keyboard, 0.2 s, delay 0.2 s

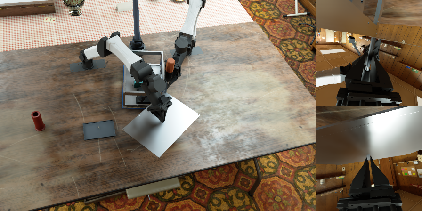R 124 1175 864, 56 68 -47, 63 2 78, 7. L 143 1146 1046, -40 26 -88, 91 1 -41, 17. Camera 2071, 7 78 63, 100 -9 0

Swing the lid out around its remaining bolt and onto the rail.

R> x7 L> d1 r1 s1 e7
